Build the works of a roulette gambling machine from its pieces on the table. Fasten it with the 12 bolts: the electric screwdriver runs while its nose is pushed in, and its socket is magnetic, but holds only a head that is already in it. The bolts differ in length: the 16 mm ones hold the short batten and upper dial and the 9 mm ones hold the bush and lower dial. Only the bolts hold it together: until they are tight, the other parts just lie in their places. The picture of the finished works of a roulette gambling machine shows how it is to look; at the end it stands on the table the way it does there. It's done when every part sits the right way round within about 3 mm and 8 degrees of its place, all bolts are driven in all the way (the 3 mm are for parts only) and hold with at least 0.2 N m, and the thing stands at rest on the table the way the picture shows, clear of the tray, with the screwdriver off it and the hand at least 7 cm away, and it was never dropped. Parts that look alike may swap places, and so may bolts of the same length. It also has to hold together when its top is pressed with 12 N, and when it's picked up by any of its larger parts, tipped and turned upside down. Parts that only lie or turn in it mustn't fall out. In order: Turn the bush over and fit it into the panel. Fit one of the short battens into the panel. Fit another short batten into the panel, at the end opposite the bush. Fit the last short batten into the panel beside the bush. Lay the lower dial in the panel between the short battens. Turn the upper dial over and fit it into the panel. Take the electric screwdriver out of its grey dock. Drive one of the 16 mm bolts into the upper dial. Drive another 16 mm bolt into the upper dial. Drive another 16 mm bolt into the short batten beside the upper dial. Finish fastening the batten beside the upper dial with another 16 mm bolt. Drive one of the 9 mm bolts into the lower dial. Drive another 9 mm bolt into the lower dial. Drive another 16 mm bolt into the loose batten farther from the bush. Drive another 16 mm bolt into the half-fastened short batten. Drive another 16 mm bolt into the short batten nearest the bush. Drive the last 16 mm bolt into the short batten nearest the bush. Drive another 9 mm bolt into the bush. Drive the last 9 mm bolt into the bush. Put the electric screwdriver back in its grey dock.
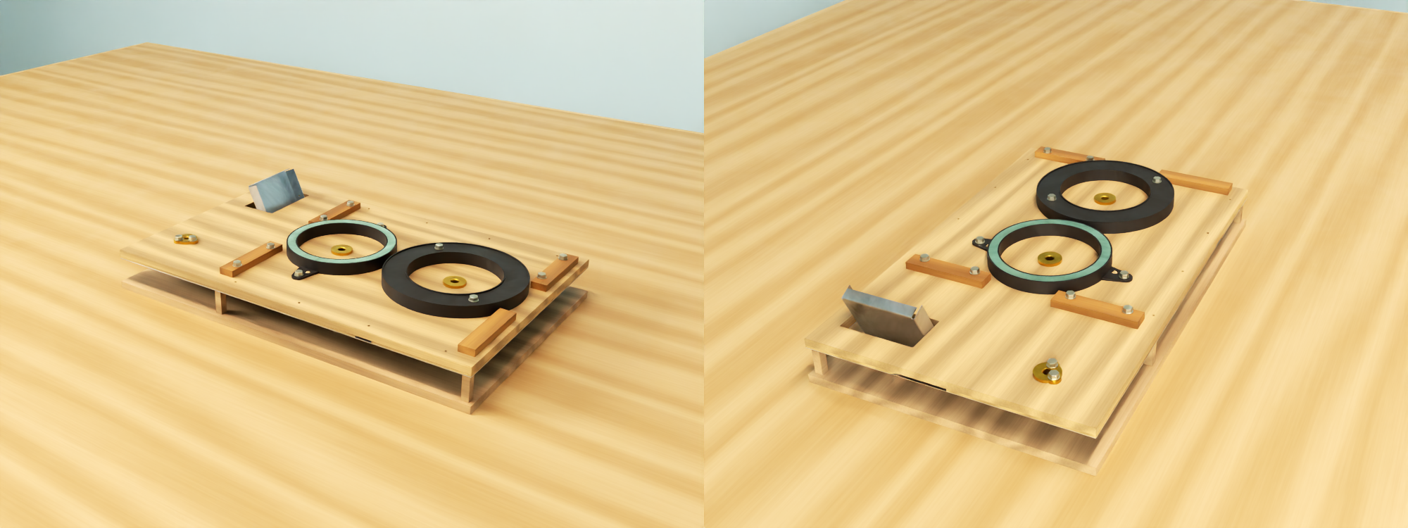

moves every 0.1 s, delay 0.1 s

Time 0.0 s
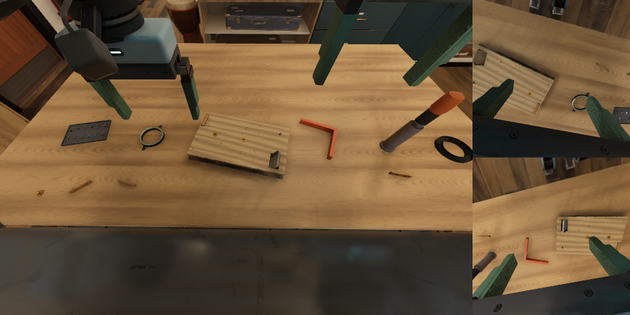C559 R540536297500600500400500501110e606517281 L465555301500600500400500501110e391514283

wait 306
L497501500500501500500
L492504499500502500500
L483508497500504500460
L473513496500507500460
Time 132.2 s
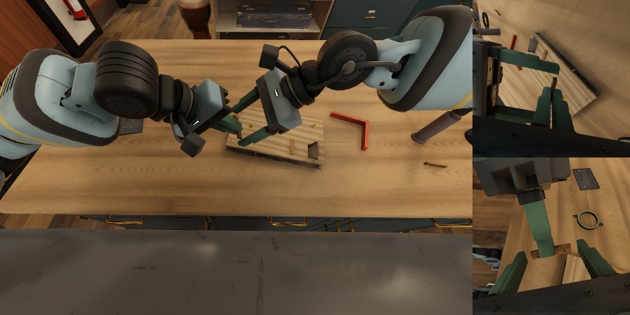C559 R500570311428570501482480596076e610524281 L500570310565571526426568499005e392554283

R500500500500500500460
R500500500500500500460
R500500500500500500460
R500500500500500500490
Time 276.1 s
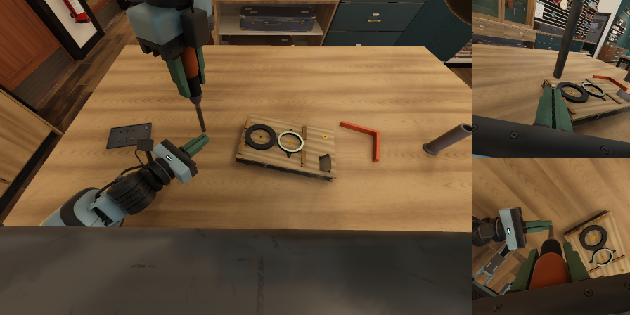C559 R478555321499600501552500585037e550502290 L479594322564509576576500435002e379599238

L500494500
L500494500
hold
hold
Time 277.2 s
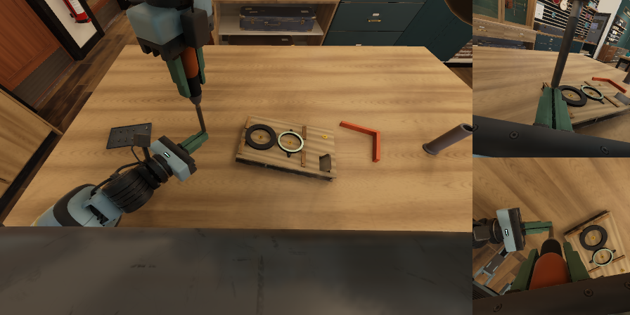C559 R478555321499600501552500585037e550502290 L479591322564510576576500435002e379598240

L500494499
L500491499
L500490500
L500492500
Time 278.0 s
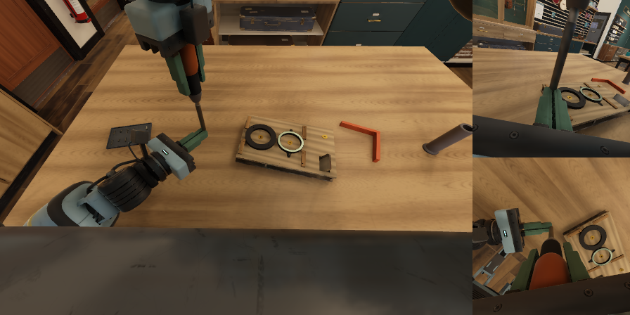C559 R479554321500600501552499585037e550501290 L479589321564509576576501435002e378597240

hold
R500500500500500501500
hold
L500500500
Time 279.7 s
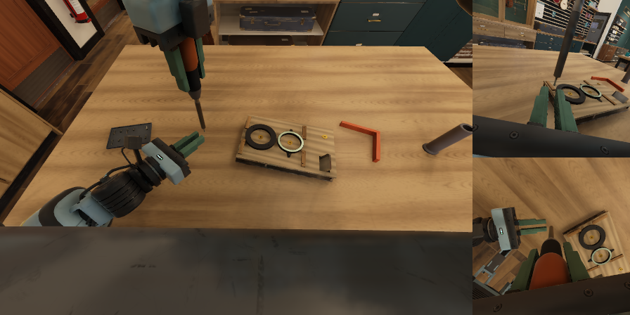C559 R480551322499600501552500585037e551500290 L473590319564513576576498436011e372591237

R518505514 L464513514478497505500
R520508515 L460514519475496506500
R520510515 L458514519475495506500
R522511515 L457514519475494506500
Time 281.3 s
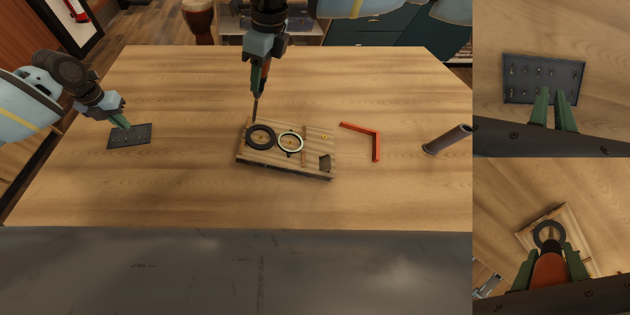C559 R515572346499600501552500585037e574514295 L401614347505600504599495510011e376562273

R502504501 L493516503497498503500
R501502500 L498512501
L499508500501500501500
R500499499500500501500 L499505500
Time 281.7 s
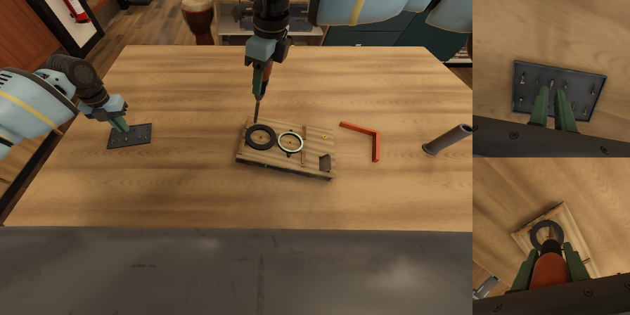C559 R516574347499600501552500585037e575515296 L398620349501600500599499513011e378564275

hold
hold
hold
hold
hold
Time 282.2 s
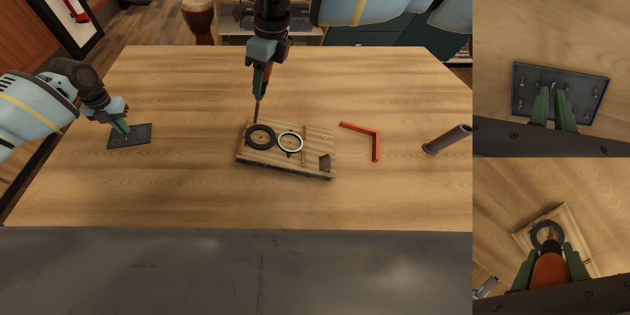C559 R516574347498600501552500585037e575515296 L398620349500600501599500513011e378564274

hold
hold
hold
hold
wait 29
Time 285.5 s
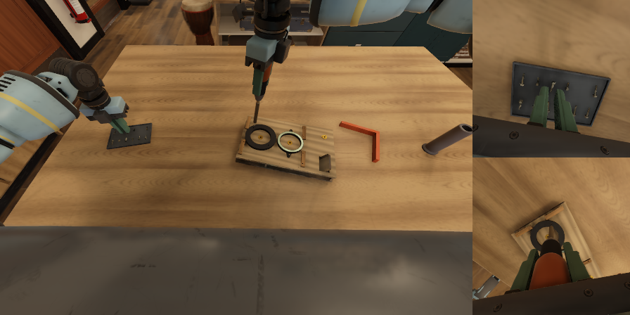C559 R516574347498600501552500585037e575515296 L398620349500600501599500513011e378564274

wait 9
R500500500 L500501501
R499503501 L500504501
R499504501 L500505501499501500500
R498504501 L499505500
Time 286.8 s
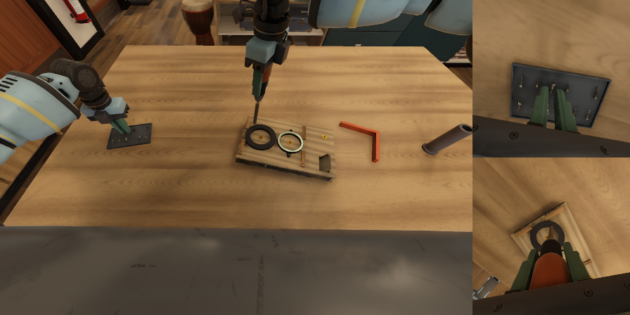C559 R516576347498600501552500585037e575516296 L398622349500600500599500512011e378565275

L500504500
L500505500
L501504501
hold
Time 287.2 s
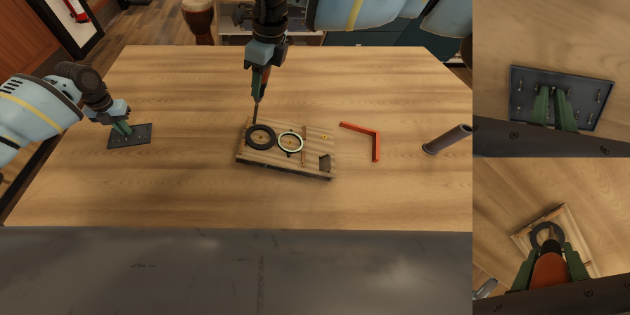C559 R515576347498600501552500585037e575516296 L398624349500600500599500512011e379565275

L500500500
L500500500500501500489
hold
L500500500500500500500
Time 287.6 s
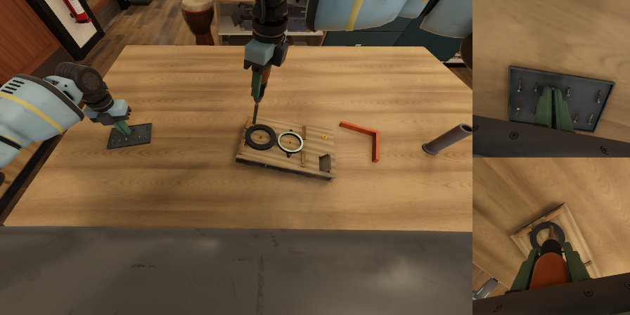C559 R515576347498600501552500585037e574516296 L398624349500600500599500511002e379565275

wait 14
R500500499
R500502499
R500503500
R500503500
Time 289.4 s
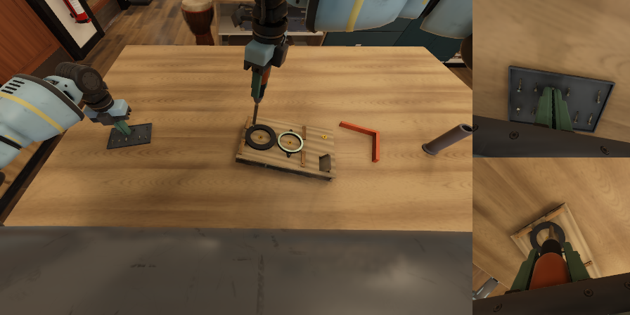C559 R515577347498600501552500585037e575517296 L398624349500600500599500511002e379565275

R500503500
hold
hold
hold
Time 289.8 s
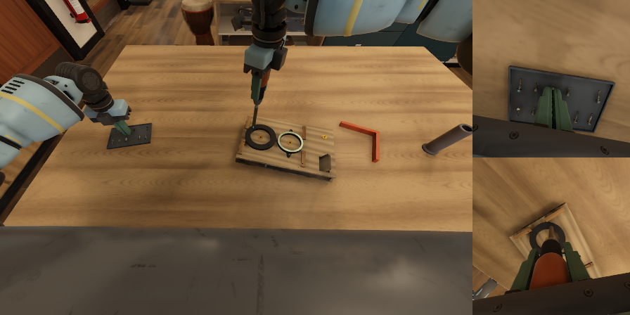C559 R515578347498600501552500585037e575517296 L398624349500600500599500511002e379565275

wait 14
R500500500
R500502500
R501504500
R501505500
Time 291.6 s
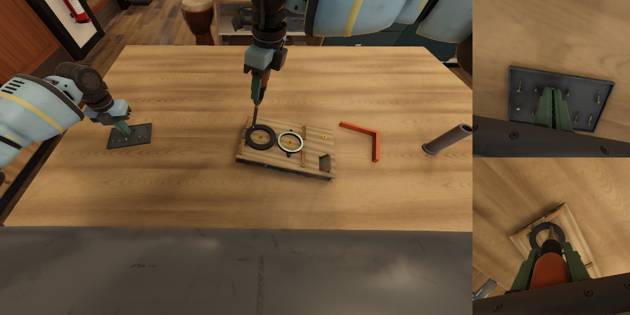C559 R515579347498600501552500586037e575518297 L398624349500600500599500511002e379565275

R500505500
R500506500
hold
hold
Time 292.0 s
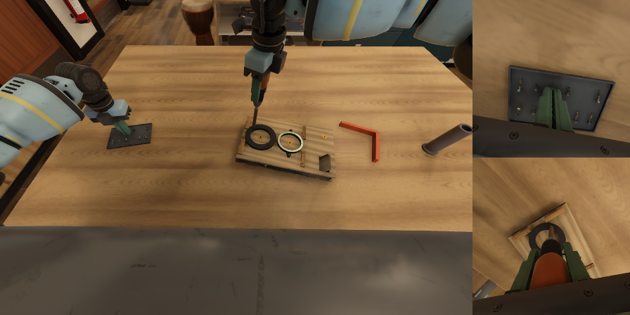C559 R515581347498600501552500585037e575519297 L398624349500600500599500511002e379565275

R500504500 L500500500
R500505500
hold
hold
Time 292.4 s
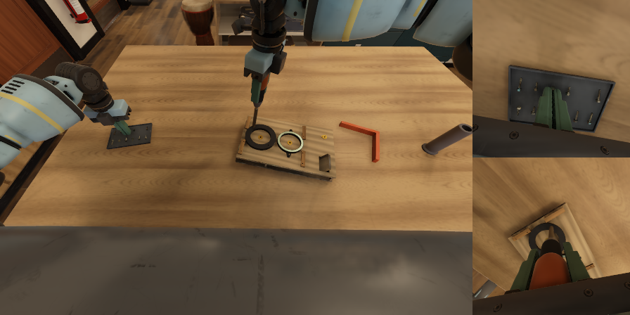C559 R515581347498600501552500585037e575519297 L398624349500600500599500511002e379565275

hold
hold
hold
hold
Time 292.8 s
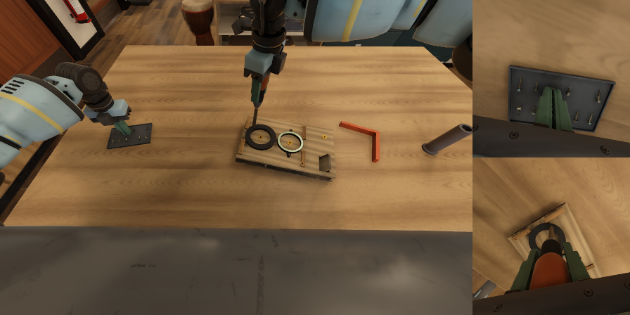C559 R515581347498600501552500585037e575519297 L398624349500600500599500511002e379565275

hold
R500505500e504519504
hold
hold
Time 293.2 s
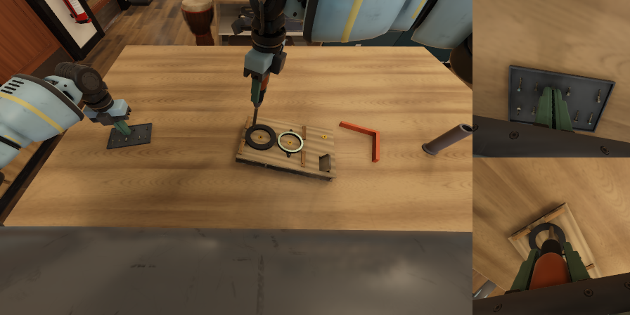C559 R515581347499600501552500586037e576523298 L398624349500600500599500511002e379566275

hold
hold
R500505500
hold
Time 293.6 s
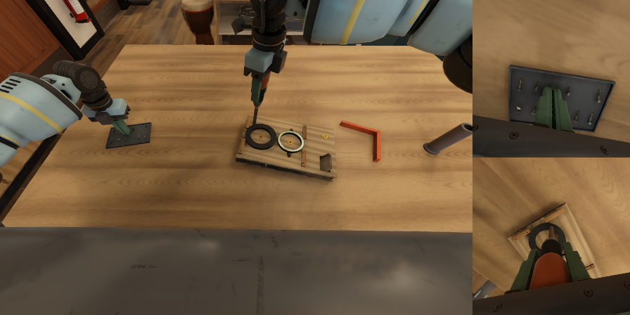C559 R517578352498600501552500585037e577519302 L399620355500600500599500511002e380563281

R500505500
hold
R500505500
hold
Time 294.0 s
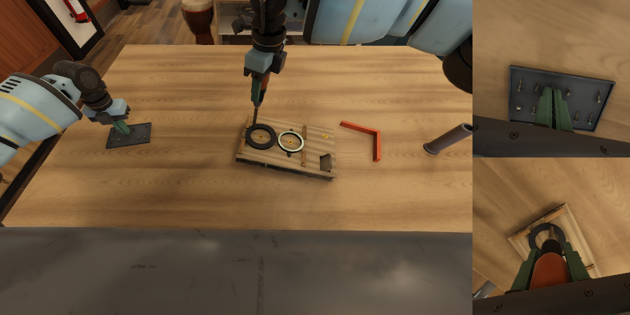C559 R517578352498600501552500585037e577519302 L399620355500600500599500511002e380563281

R500505500
hold
hold
R500505500
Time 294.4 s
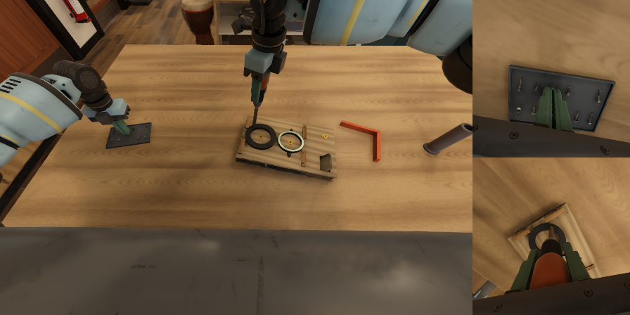C559 R517578352498600501552500585037e577520302 L399620355500600500599500511002e380563281

hold
hold
R500505500 L500498501
L499494501
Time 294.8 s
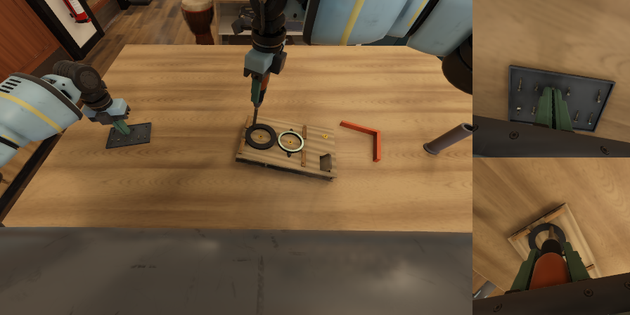C559 R517578352498600501552500585037e577520302 L399620355500600500599500511002e380562281

L500491501
R500505500 L501491500
L508490498501502499500
L518487497502505497500
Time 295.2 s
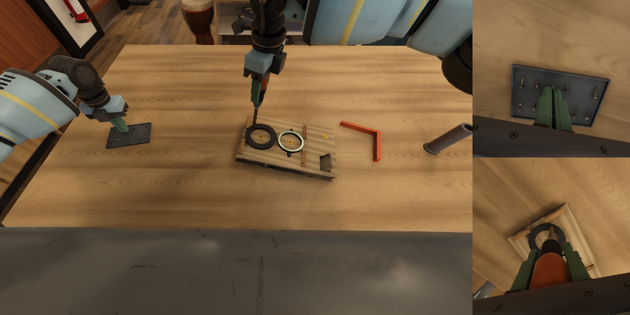C559 R517578352498600501552500585037e577520302 L399616355500600500599500511002e379561281

R500505500 L531487494503508494500
L541488491505512492500e496499494
L549492490506514491500
L553494492507515491500
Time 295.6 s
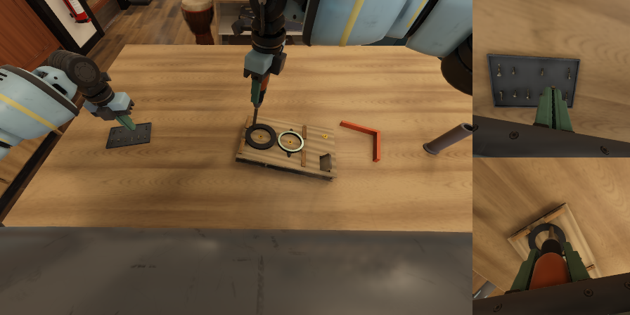C559 R515581347498600501552500585037e576522297 L413613346510599506599490496002e377564273

R500506500 L555497492508515491500
R500505500 L555494492509515491500
L554493491509514491500
R500505500 L554492492510514491500e506507504
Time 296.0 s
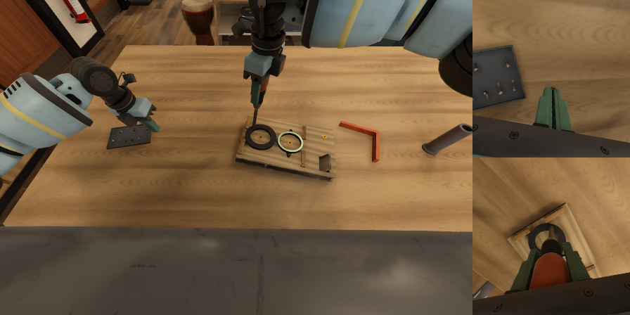C559 R515582347498600501552500585037e576523298 L437612343525596514594480472002e379569273

L554494493511515492500
R500505500 L553494494511514493500
R500505500 L553493492511513493500
L554492490512513493500
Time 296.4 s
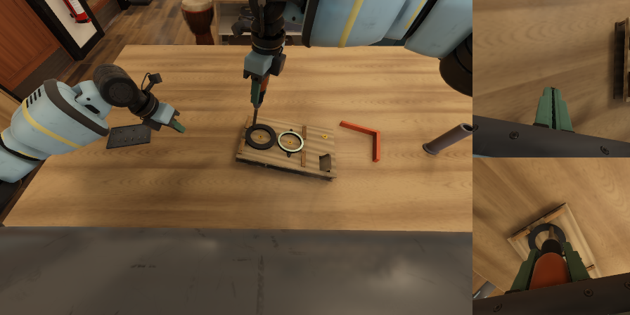C559 R515582347498600501552500585037e576523298 L464608339541588524581476446002e384573276

L554493489513513493500
L553494489513513493500
L554495490513512494500
L556494492514511494500
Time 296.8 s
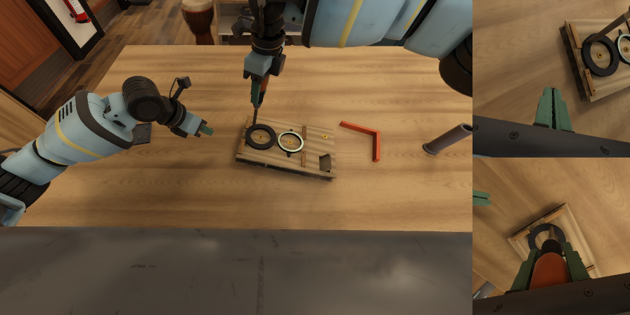C559 R515582347498600501552500586037e576523298 L485605334553579530568481430002e392578280

L555495492515511495500
L551496492515511495500
L545500493513509495500
L536504494511507496500e519508504
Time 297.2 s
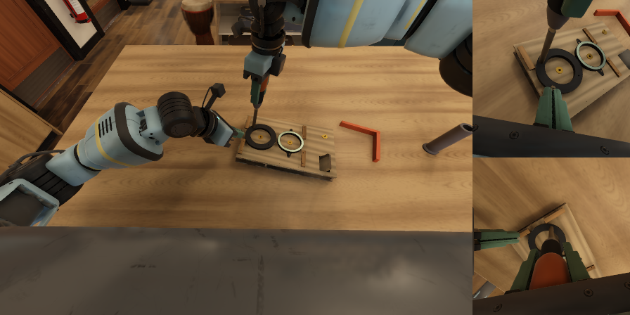C559 R515582347498600501552500586037e576523298 L508603331564567536554493416002e404584283

L523509496507504498500e509500504
L511512497503502499500e502495504
L503512499e498494503
L500510501e497495502
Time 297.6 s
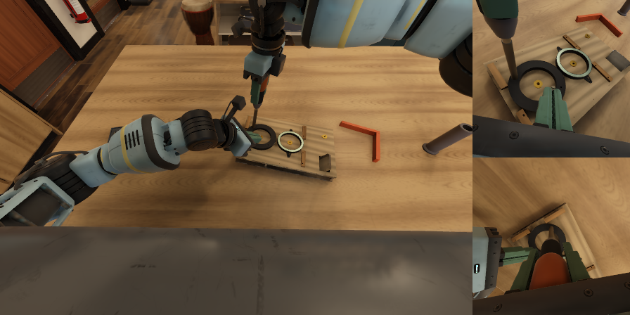C559 R515582347498600501552500585037e576523298 L517608329568562539550500413002e407583285

R500506500 L499507502500500500500
L499504501
R500505500
L500501501
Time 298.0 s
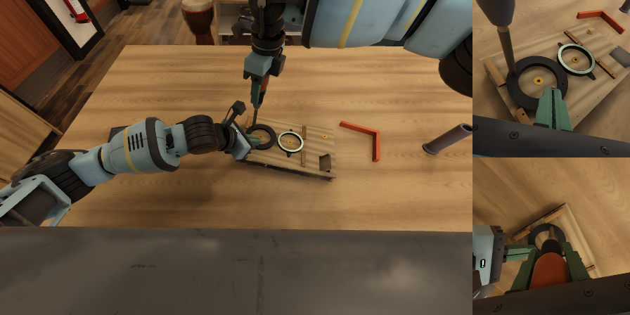C559 R515582347498600501552500585037e576523298 L517610329568562539550500413002e406583285

L500501501
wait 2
L500501500
L500502500
L500503501
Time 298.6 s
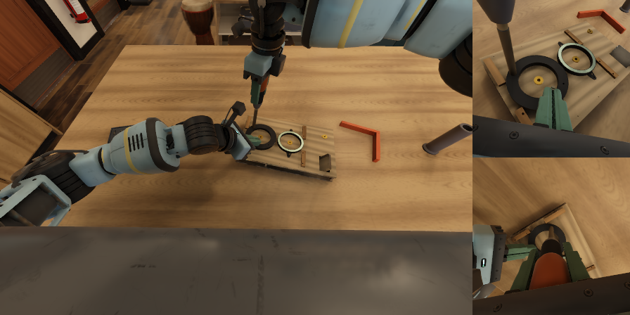C559 R515582347498600501552500585037e576523298 L517610329568562539550500413002e406583285

L500503501
L500503500
L501503501
L500503501
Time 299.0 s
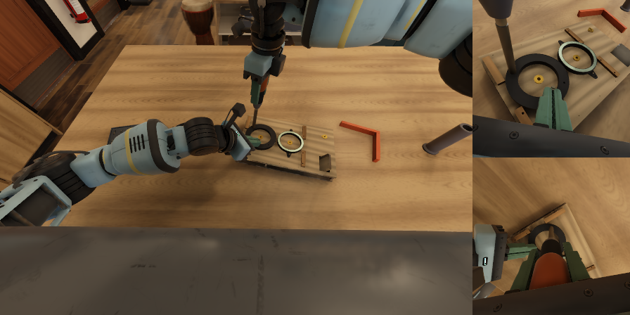C559 R515582347498600501552500585037e576523298 L517611329568562539550500413002e406583285

L500503500
L500500500500500500500
hold
hold
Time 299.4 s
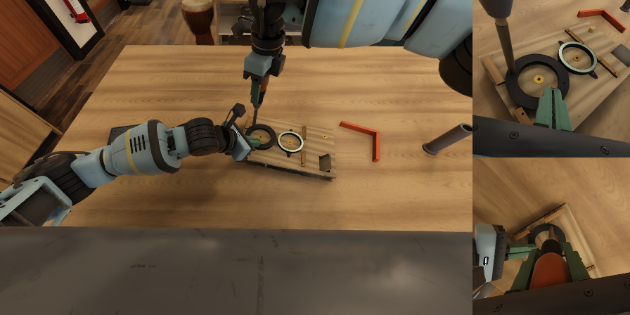C559 R515582347498600501552500585037e576523298 L517611329568562539550500413002e406583285

hold
hold
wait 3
L499501501
L499502500
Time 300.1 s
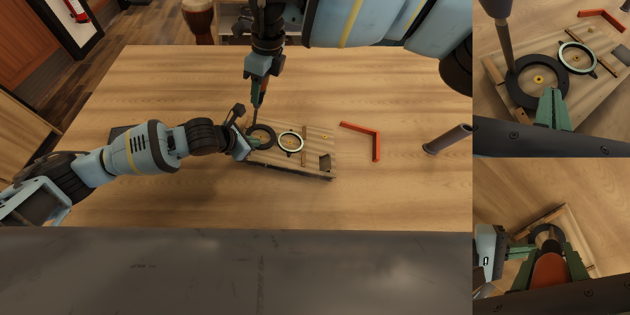C559 R515582347498600501552500585037e576523298 L517611329568562539549500413002e406583285

L499502500
hold
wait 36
R500501500
R500496500
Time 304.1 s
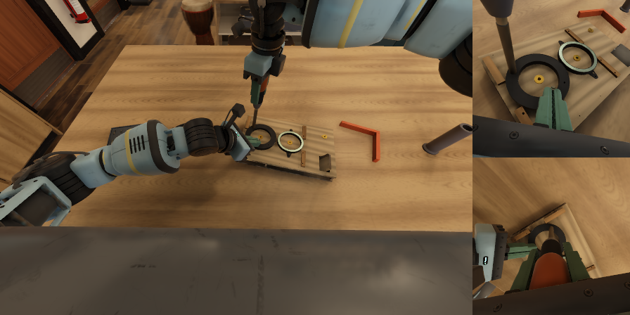C559 R515581347498600501552500585037e576523298 L517611329569561539549500413002e406584285

R500491500
R500486500
R499484500 L499499500
R498489499 L498495500501499500500
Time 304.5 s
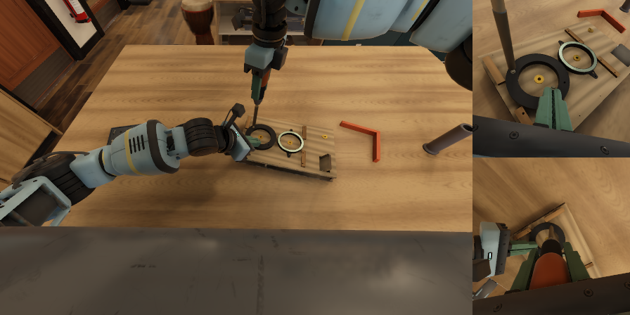C559 R515577347498600501552500585037e576520297 L517611329568562539549500413002e406583284

R495488496 L494489499502498498500
R490483491 L488486497504496495500
R482478484 L481486494507494492500
R475475478 L475487493509492490500
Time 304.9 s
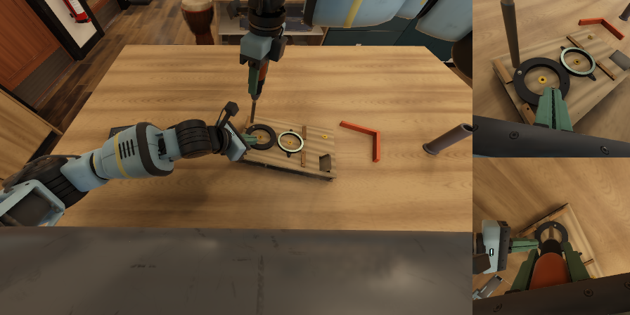C559 R511570343498600501552500585037e573517296 L512606328570554546555501416002e400585280

R471475474 L469488492510490488500
R471476473 L465488491511489486500
R470476472499500499500 L464487491512490486500
R470477472 L465486491512490486500
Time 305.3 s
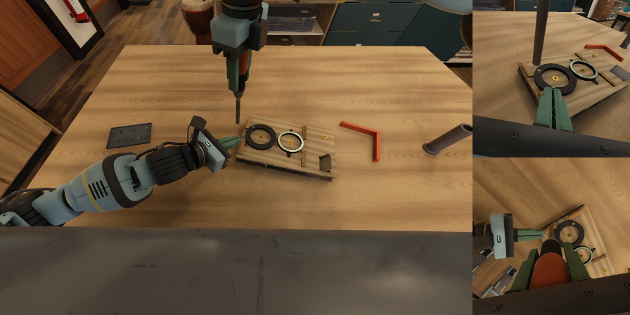C559 R498559331499600501552500585037e566510295 L497601324570532564567503426002e387594261

R471480474 L470488493511491487500e488522448
R475485478 L475491494509493490500
R481492484 L482495496506495493500
R487499490 L489498497504496495500
